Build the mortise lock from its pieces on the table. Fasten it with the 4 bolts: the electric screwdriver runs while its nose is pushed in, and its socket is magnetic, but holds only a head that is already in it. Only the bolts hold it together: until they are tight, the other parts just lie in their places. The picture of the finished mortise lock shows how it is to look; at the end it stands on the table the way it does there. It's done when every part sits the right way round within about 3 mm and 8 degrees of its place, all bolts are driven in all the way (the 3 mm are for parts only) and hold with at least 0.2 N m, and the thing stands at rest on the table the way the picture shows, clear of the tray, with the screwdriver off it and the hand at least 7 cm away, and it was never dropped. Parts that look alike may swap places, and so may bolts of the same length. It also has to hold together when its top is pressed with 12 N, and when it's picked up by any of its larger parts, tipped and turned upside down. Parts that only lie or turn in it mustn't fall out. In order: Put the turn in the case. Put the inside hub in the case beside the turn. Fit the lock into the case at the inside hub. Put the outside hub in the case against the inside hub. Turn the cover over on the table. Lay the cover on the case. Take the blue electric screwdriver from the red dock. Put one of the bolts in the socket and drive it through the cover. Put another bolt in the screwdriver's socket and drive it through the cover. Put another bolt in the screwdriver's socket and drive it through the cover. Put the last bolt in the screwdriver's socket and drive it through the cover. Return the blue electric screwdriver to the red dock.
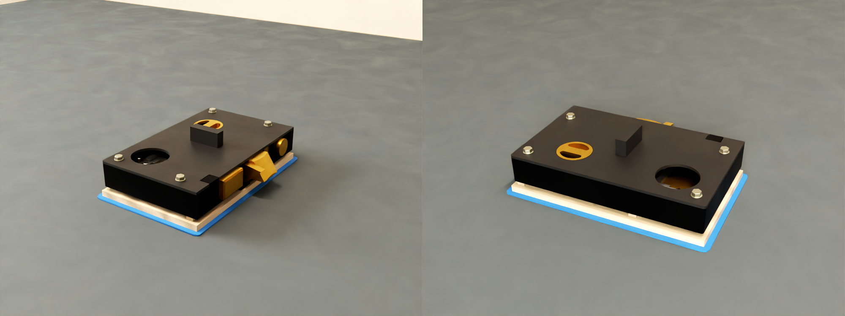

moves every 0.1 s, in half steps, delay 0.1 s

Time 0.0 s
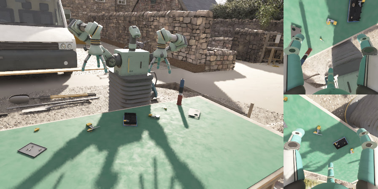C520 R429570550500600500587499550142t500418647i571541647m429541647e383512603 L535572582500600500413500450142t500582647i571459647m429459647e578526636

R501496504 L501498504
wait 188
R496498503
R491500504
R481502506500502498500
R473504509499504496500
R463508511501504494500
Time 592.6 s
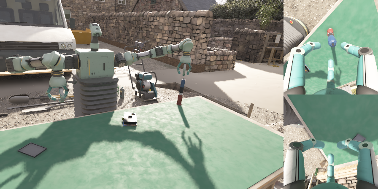C520 R387609503500600500462500407036t500474633i522513633m478513633e320565522 L594589638501600499595500531061t500538646i533481646m466481646e542553681

done
